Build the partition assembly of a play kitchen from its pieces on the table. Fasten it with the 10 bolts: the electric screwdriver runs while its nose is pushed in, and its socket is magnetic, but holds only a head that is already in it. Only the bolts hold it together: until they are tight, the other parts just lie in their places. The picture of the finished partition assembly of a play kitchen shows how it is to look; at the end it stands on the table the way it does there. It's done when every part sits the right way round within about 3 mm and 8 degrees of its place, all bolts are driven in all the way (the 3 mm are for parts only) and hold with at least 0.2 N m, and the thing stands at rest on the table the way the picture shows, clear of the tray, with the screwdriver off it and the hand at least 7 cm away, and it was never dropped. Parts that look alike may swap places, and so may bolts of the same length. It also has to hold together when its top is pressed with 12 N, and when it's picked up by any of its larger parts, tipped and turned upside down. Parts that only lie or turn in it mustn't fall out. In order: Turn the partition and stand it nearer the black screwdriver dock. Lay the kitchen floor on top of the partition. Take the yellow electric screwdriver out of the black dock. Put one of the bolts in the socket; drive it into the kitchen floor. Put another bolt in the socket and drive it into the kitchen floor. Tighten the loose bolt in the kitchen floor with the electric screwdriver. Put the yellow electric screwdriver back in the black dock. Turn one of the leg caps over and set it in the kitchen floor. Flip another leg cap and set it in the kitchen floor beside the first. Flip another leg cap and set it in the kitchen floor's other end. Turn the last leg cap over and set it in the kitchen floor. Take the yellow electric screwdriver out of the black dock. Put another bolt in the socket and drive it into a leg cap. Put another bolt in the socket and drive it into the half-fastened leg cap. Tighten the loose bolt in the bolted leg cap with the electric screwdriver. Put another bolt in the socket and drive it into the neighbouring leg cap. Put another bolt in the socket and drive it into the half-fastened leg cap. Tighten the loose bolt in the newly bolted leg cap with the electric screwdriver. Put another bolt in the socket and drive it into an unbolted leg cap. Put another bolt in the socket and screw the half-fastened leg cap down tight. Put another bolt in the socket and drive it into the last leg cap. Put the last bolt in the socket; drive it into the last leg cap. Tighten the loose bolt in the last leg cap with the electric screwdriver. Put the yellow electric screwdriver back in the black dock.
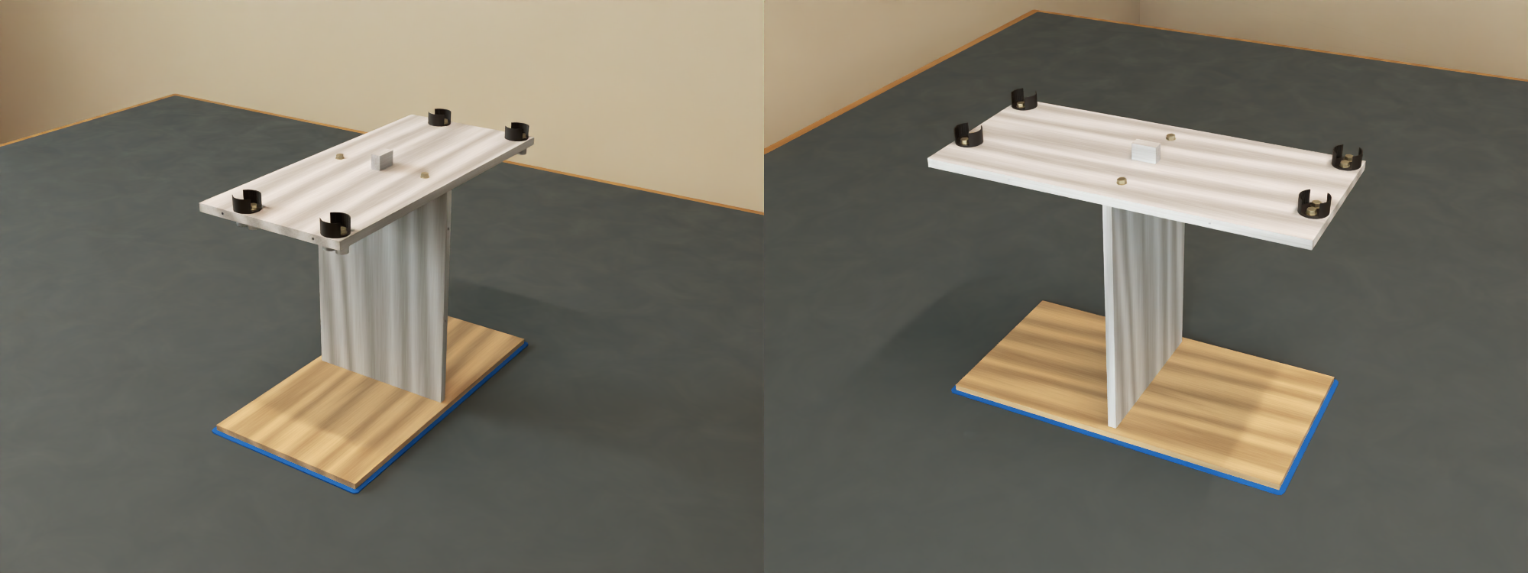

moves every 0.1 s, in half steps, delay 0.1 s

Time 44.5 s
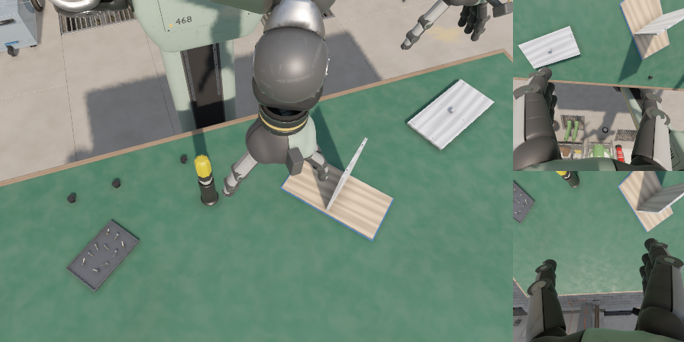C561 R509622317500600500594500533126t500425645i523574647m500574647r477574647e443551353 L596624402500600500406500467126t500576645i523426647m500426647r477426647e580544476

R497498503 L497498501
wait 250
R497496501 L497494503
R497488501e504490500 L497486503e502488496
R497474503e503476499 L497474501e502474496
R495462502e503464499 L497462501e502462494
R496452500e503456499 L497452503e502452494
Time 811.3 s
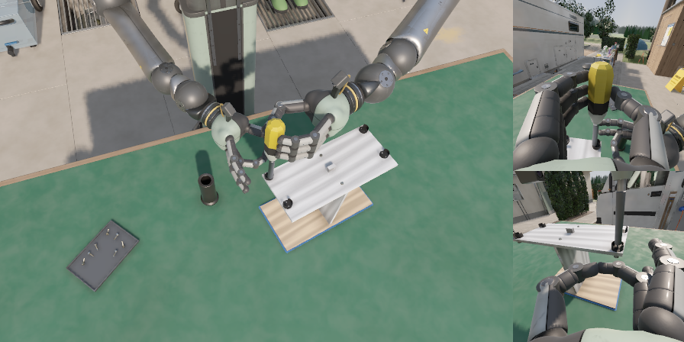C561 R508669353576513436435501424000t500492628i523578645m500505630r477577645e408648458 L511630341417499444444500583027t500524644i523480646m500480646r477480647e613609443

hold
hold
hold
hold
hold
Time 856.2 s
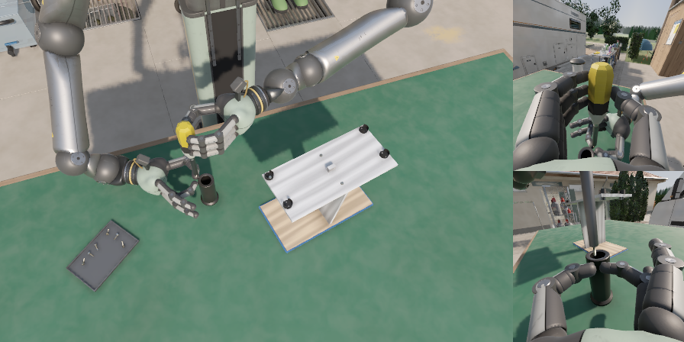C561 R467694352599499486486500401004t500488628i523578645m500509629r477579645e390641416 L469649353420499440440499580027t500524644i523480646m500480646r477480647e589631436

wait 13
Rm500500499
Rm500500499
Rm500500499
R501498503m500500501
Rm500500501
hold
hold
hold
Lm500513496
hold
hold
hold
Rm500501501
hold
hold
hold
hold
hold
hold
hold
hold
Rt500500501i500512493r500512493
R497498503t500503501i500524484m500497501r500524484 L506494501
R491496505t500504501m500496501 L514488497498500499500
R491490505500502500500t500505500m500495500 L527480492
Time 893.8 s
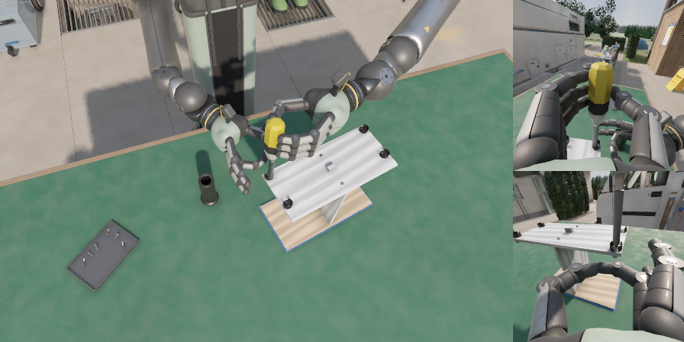C561 R508670352576513436435501424000t500492628i523578645m500504630r477577645e430648469 L511629341418499443443500582027t500524645i523480646m500480646r477480647e614608443

hold
hold
hold
hold
hold
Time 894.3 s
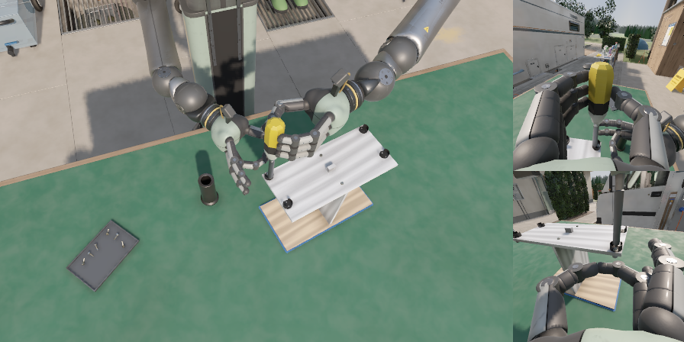C561 R508670352576513436435501424000t500492628i523578645m500504630r477577645e430649468 L511629341418499443443500582027t500524645i523480646m500480646r477480647e614609443

hold
hold
hold
hold
hold
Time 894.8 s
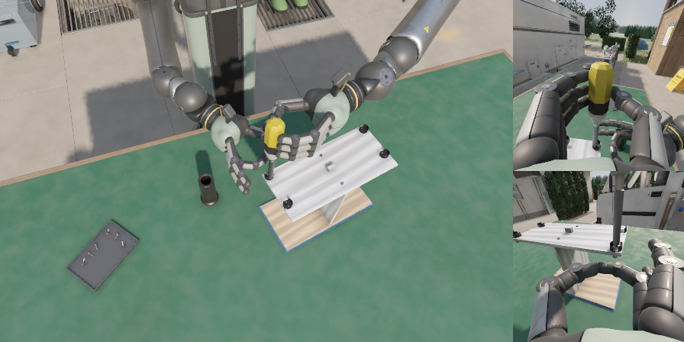C561 R508670352576513436435501424000t500492628i523578645m500504630r477577645e430649468 L511629341418499443443500582027t500524645i523480646m500480646r477480647e614609443

hold
hold
hold
hold
hold
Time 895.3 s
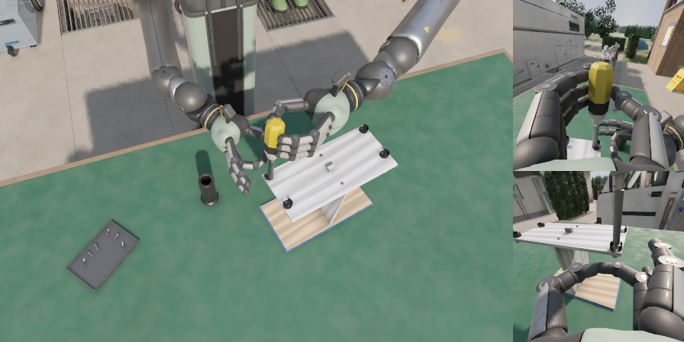C561 R508670352576513436435501424000t500492628i523578645m500504630r477577645e430649468 L511629341418499443443500582027t500524645i523480646m500480646r477480647e614609443

Lr500514496
hold
Lt500475489
hold
hold
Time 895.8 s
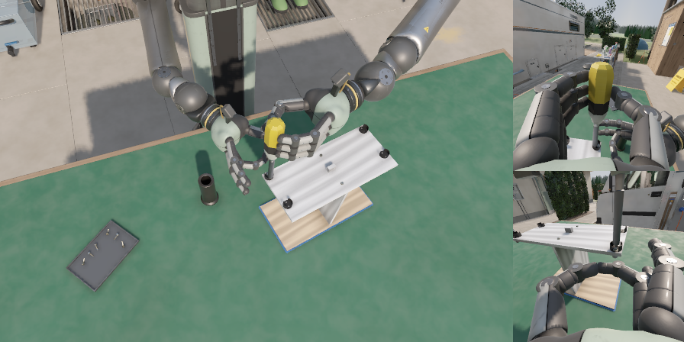C561 R508670352576513436435501424000t500492628i523578645m500504630r477577645e430649468 L511629341418499443443500582027t500524644i523480646m500480646r477480647e614609443

Li500513495
Lt500475490i500514495
Lr500515495
hold
hold
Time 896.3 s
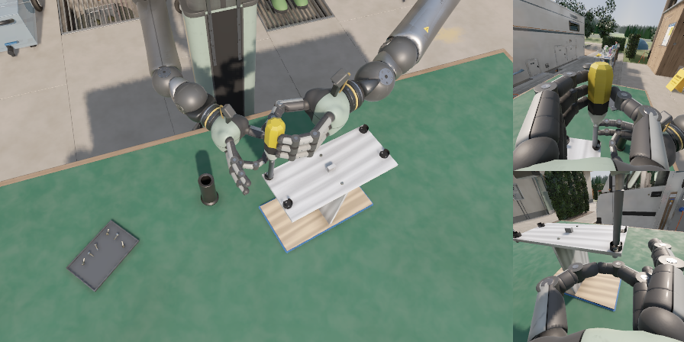C561 R508670352576513436435501424000t500492628i523578645m500504630r477577645e430649468 L511629341418499443443500582027t500524644i523479646m500479646r477480647e614609443

hold
hold
hold
L497496501
L498490499m500513496
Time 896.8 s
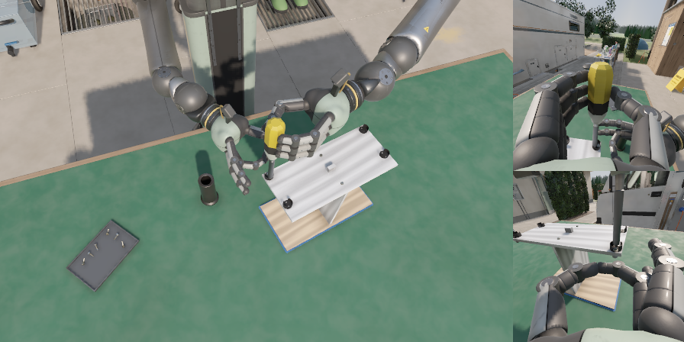C561 R508670352576513436435501424000t500492628i523578645m500504630r477577645e430649468 L511629341418499443443500582027t500524644i523479646m500479646r477480647e614609443

hold
L499494502
L498500504
L497502503
L497502501
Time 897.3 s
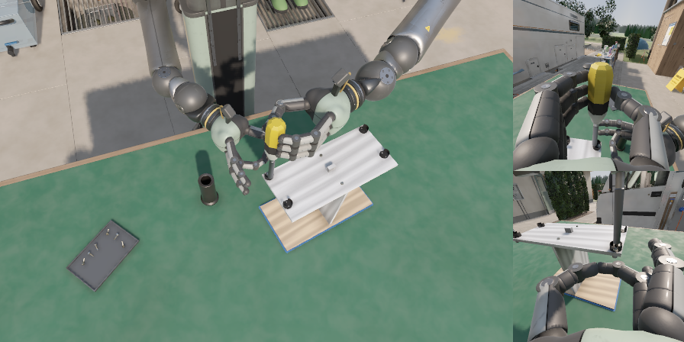C561 R508670352576513436435501424000t500492628i523578645m500504630r477577645e430649468 L511629341418500443443500582027t500524644i523479646m500479646r477480647e614608443

L497502501
hold
hold
L499498502t500476490
hold
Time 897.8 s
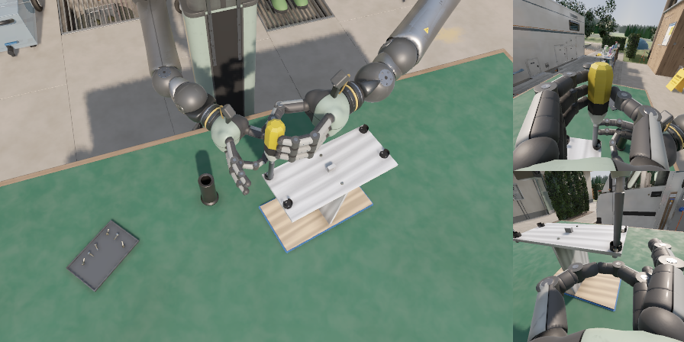C561 R508670352576513436435501424000t500492628i523578645m500504630r477577645e430649468 L511630341418500443443500582027t500524644i523479646m500479646r477480647e614609442

hold
hold
hold
hold
hold
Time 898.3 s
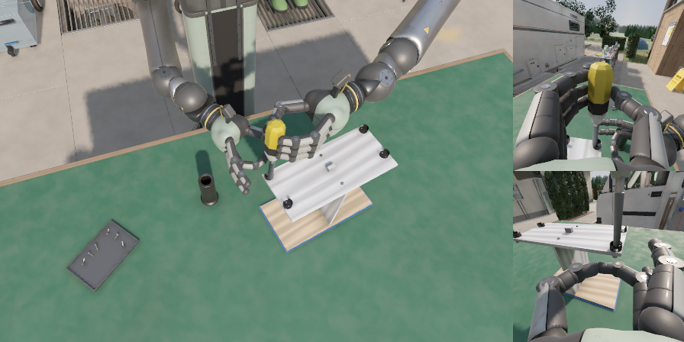C561 R508670352576513436435501424000t500492628i523578645m500504630r477577645e430649468 L511630341418500443443500582027t500524644i523479646m500479646r477480647e614609443

hold
hold
hold
hold
hold
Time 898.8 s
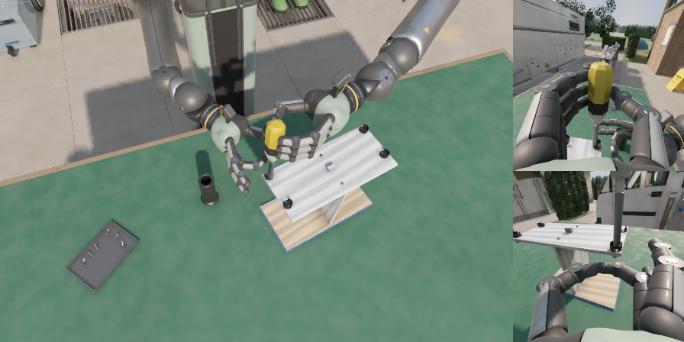C561 R508670352576513436435501424000t500492628i523578645m500504630r477577645e430649468 L511630341418500443443500582027t500524644i523479646m500479646r477480647e614609443

hold
hold
hold
hold
hold
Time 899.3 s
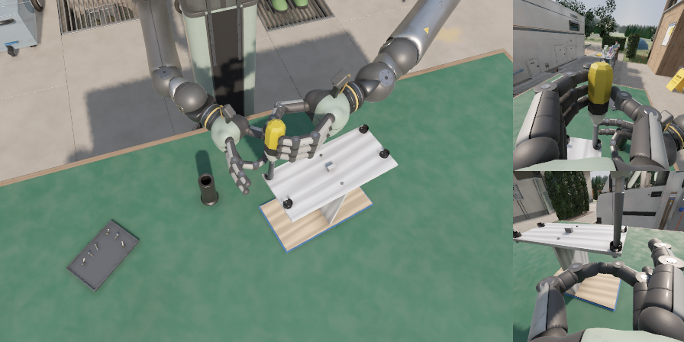C561 R508670352576513436435501424000t500492628i523578645m500504630r477577645e430649468 L511630341418500443443500582027t500524644i523479646m500479646r477480647e614609443

hold
hold
hold
hold
hold
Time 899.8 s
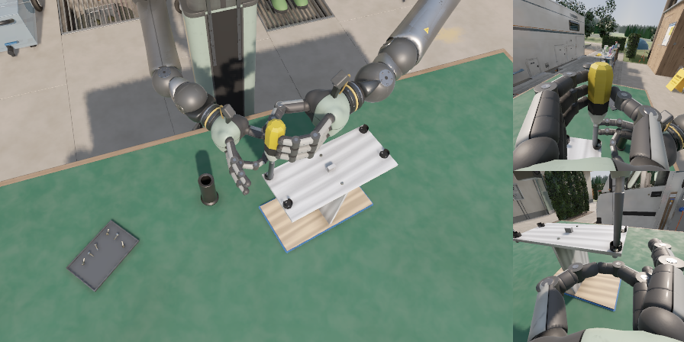C561 R508670352576513436435501424000t500492628i523578645m500504630r477577645e430649468 L511630341418500443443500582027t500524644i523479646m500479646r477480647e614609443

hold
hold
hold
hold
hold
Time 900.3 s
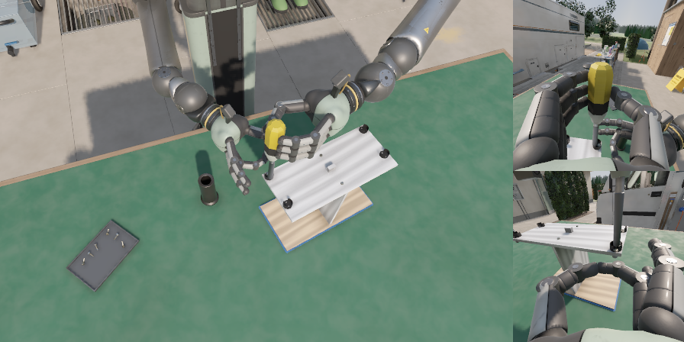C561 R508670352576513436435501424000t500492628i523578645m500504630r477577645e430649468 L511630341418500443443500582027t500524644i523479646m500479646r477480647e614609443

hold
L497500501
L497502501
L497504503
L498508504
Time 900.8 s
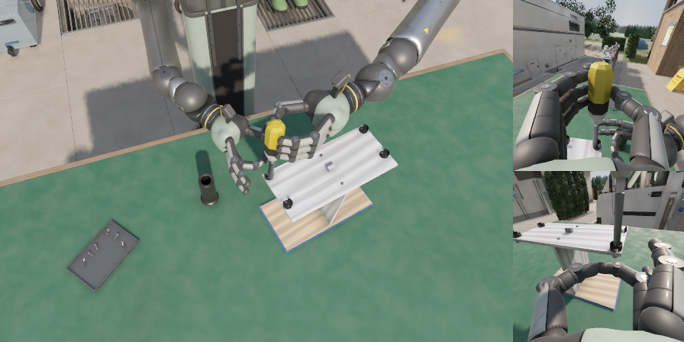C561 R508670352576513436435501424000t500492628i523578645m500504630r477577645e430649468 L511630340418499443443500582027t500524644i523479646m500479646r477480647e613609442

L499512502
L497512501
L497510503
L498510504
hold
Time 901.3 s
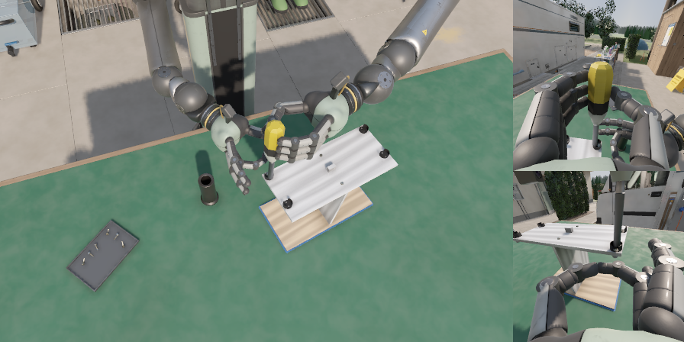C561 R508670352576513436435501424000t500492628i523578645m500504630r477577645e430649468 L511631341418499443443500582027t500524644i523479646m500479646r477480647e613610442

hold
hold
hold
hold
L499510502
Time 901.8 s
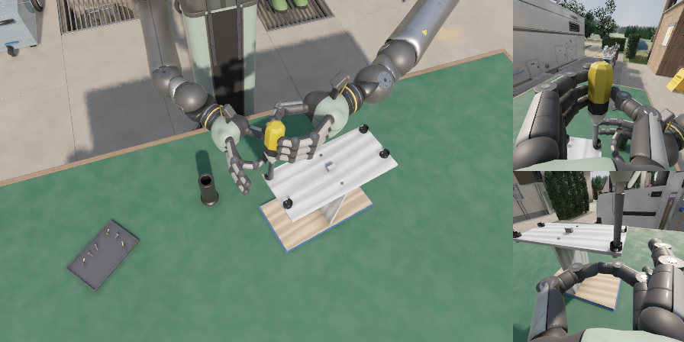C561 R508670352576513436435501424000t500492628i523578645m500504630r477577645e430649468 L511631341418499443443500582027t500524644i523479646m500479646r477480647e613610443

hold
hold
hold
hold
hold
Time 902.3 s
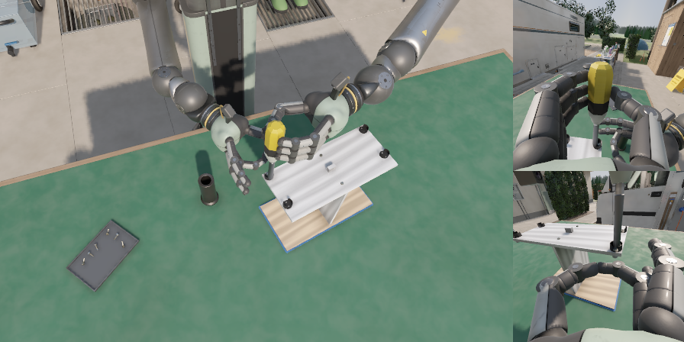C561 R508670352576513436435501424000t500492628i523578645m500504630r477577645e430649468 L511631341418499443443500582027t500524644i523479646m500479646r477480647e613610443

hold
hold
hold
hold
hold
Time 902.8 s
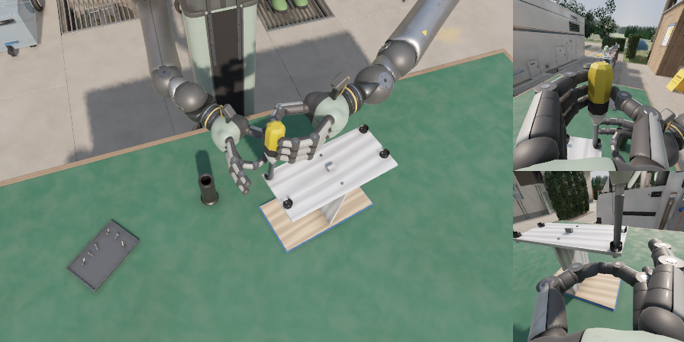C561 R508670352576513436435501424000t500492628i523578645m500504630r477577645e430649468 L511631341418499443443500582027t500524644i523479646m500479646r477480647e613610443

hold
L497508503i500512496m500511497
Lt500474489
Lt500475490
hold
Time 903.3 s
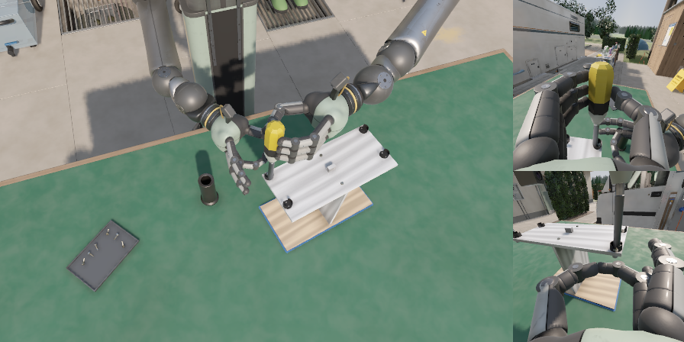C561 R508670352576513436435501424000t500492628i523578645m500504630r477577645e430649468 L511631341418499443443500582027t500524645i523480646m500480646r477480647e613610443

Lm500512496
L498510504
L498512504
hold
hold
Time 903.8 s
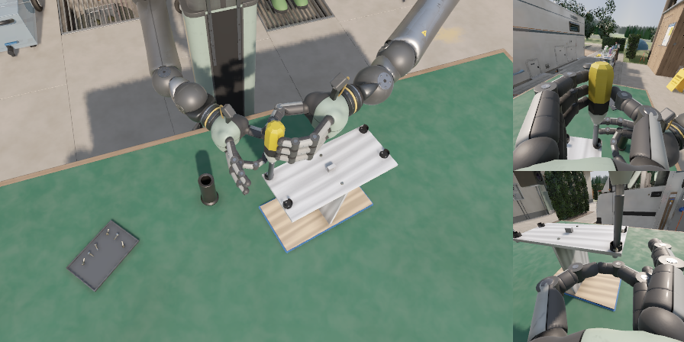C561 R508670352576513436435501424000t500492628i523578645m500504630r477577645e430649468 L511631341418499443443501582027t500524645i523480646m500480646r477480647e613610443

hold
hold
hold
hold
hold
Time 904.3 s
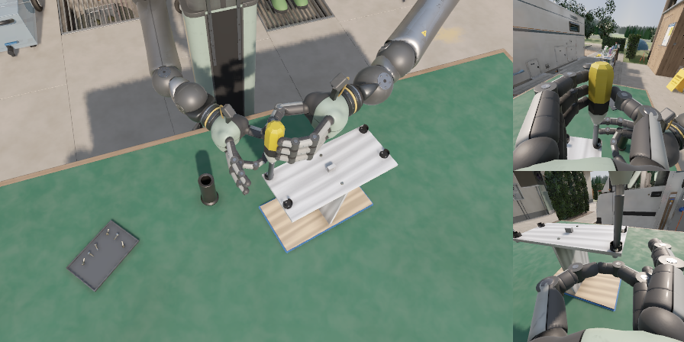C561 R508670352576513436435501424000t500492628i523578645m500504630r477577645e430649468 L511631341418499443443501582027t500524645i523480646m500480646r477480647e613610443

hold
hold
hold
hold
hold
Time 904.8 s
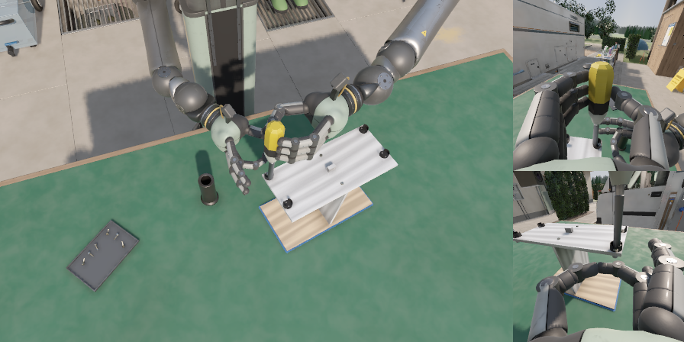C561 R508670352576513436435501424000t500492628i523578645m500504630r477577645e430649468 L511631341418499443443501582027t500524645i523480646m500480646r477480647e613610443

hold
hold
hold
hold
hold
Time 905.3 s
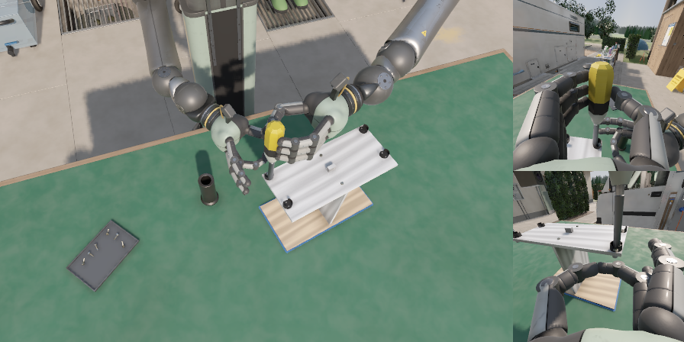C561 R508670352576513436435501424000t500492628i523578645m500504630r477577645e430649468 L511631341418499443443501582027t500524645i523480646m500480646r477480647e613610443

hold
hold
hold
hold
hold
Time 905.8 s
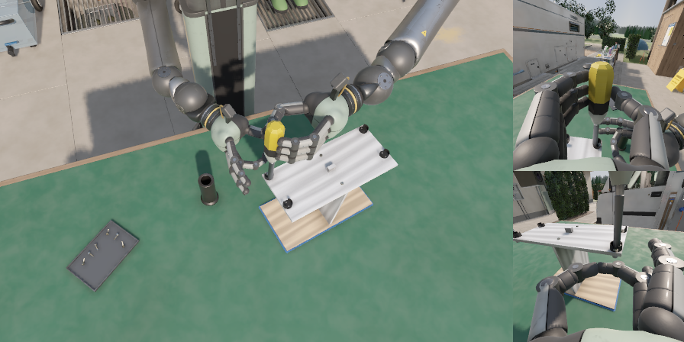C561 R508670352576513436435501424000t500492628i523578645m500504630r477577645e430649468 L511631341418499443443501582027t500524645i523480646m500480646r477480647e613610443

hold
hold
hold
hold
hold
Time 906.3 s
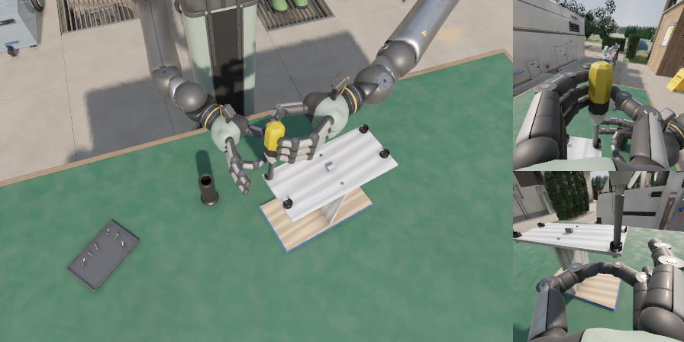C561 R508670352576513436435501424000t500492628i523578645m500504630r477577645e430649468 L511631341418499443443501582027t500524645i523480646m500480646r477480647e613610443

hold
hold
hold
hold
Li500513496
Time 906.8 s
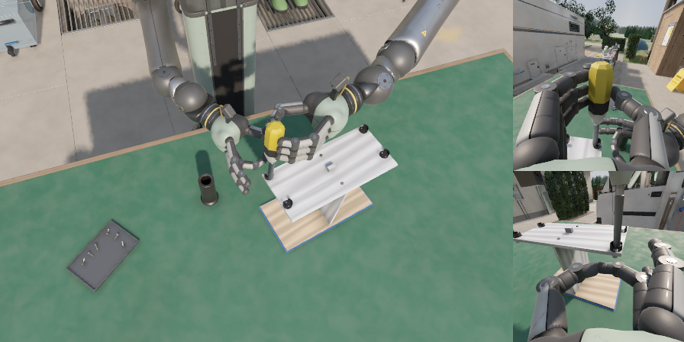C561 R508670352576513436435501424000t500492628i523578645m500504630r477577645e430649468 L511631341418499443443501582027t500524645i523480646m500480646r477480647e613610443

hold
hold
hold
hold
hold
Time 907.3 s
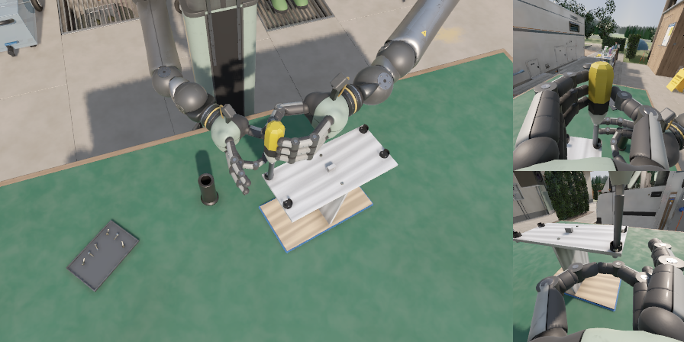C561 R508670352576513436435501424000t500492628i523578645m500504630r477577645e430649468 L511631341418499443443501582027t500524645i523480646m500480646r477480647e613610443

hold
hold
hold
hold
hold
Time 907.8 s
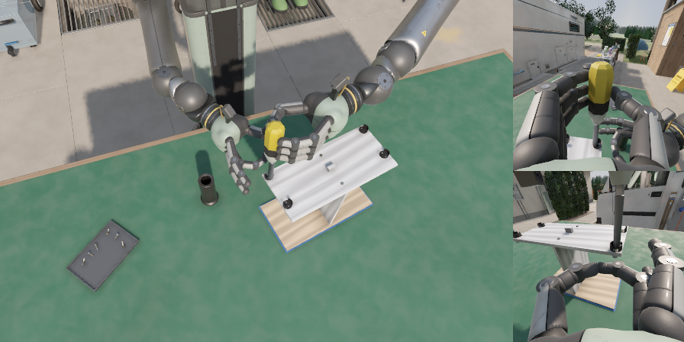C561 R508670352576513436435501424000t500492628i523578645m500504630r477577645e430649468 L511631341418499443443501582027t500524645i523480646m500480646r477480647e613610443

hold
hold
hold
hold
hold
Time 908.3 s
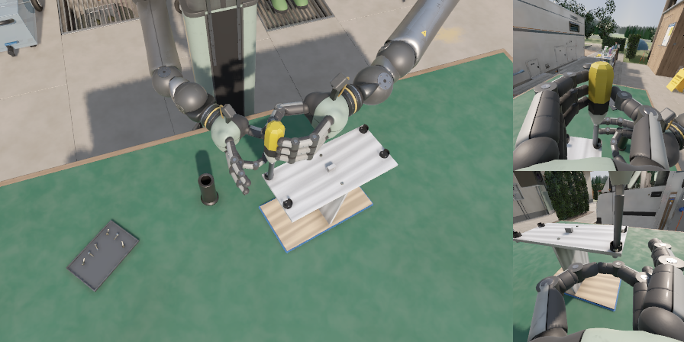C561 R508670352576513436435501424000t500492628i523578645m500504630r477577645e430649468 L511631341418499443443501582027t500524645i523480646m500480646r477480647e613610443

hold
hold
hold
hold
hold
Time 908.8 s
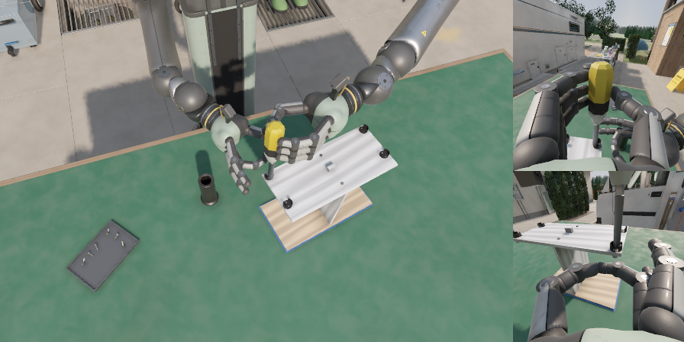C561 R508670352576513436435501424000t500492628i523578645m500504630r477577645e430649468 L511631341418499443443501582027t500524645i523480646m500480646r477480647e613610443

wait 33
R497498503t500504498i500502499m500494496r500503499 L497508503
R493498506t500500499i500512494m500499498r500512494 L497508503501500498500e500494496
R488498512t500496500i500517490m500506500r500519489 L495506507497500497500
R485498520500498500500t500494500i500520487m500508500r500518488 L493502510495500496500
R483502530501496503500t500495501i500514490r500513491 L491502516492500494500
R481506540500494504500i500510492r500510492 L489502521487500490500
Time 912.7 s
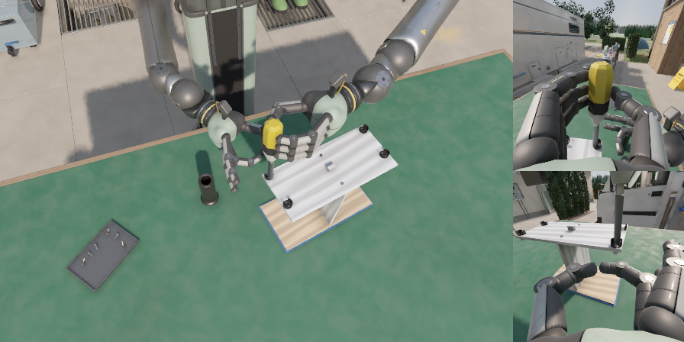C561 R506670355576514437436500423004t500488628i523596635m500510630r477595635e429647471 L510631342418498443443504582027t500524645i523479646m500480646r477480647e613609442

R479512548499494506500r500506495 L484504526483500488500
R480516550499494506500 L483506530480500487500
R480516555501492507500 L481508533476500485500
R477514553500492509500 L481510533476500485500
R471512551500492509500 L481512533478502486500
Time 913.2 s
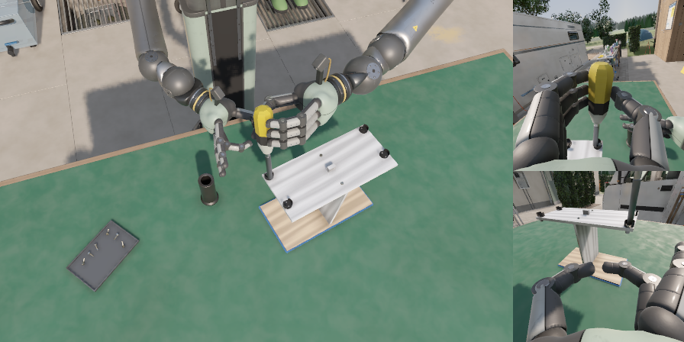C561 R500674368579519442441497419009t500486629i523602629m500513630r477603629e421642479 L506632349418497444445526579027t500524645i523479646m500480646r477480647e614609445

R467512551500492509500 L482512531478502486500
R462510547498494510500 L484510526479500489500
R457510543497494512500 L489506519484500491500
R454510535499494513500 L493500512492500494500
R451510527499494513500 L496492505498500499500
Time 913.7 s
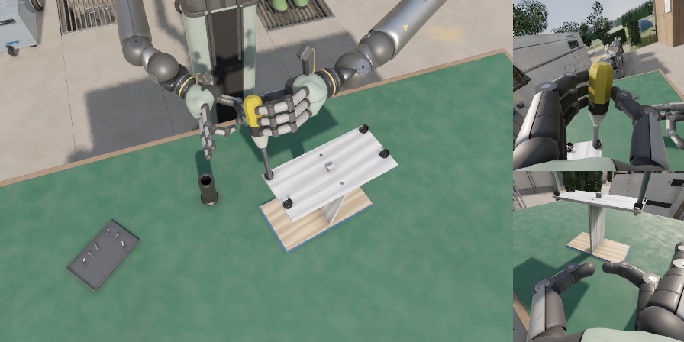C561 R490677381580527447447490416009t500486629i523603629m500513630r477603629e411635486 L503634355417496445449545573027t500524645i523480646m500480646r477480647e614611447

R445508520499494513500 L498484499503500503500e505490493
R443508515499494513500 L502478496507500505500
R442510507499494513500 L503476493511500505500
R441510500500494515500 L502474490513500506500
R441512494500494515500 L491482490514500508500
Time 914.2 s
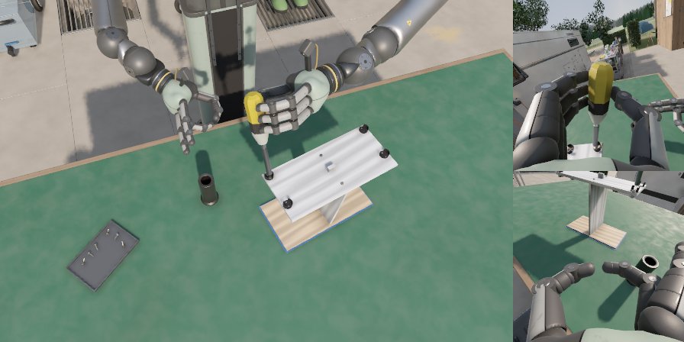C561 R475680385579537451454483413009t500486629i523603629m500513630r477603629e400629488 L503630354417497444447539576027t500524645i523480646m500480646r477480647e615609446

R444514489502492516500 L479492489518500510500
R444514482502492516500 L464506488520498509500
R444514478501492518500 L448518488521498507500
R448514475503490519500 L439530489523498508500
R450514469505488519500 L435536489523498508500e455532463
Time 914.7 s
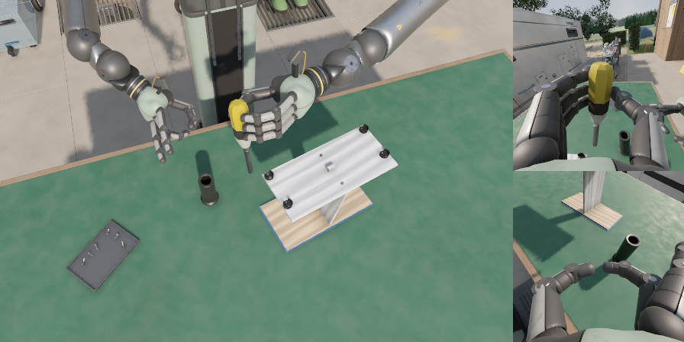C561 R459685380575551458465477409009t500486629i523603629m500513630r477603629e385627478 L493633350418501443444518581027t500524645i523480646m500480646r477480647e609614439

R454514465504488521500 L433536488524496506500
R460514461504488521500 L433536488525496507500
R464514458504486521500 L435536489525496507500
R465514456505486524500 L436536492524496506500e448526469
R466516457505486524500 L446534494520496504500
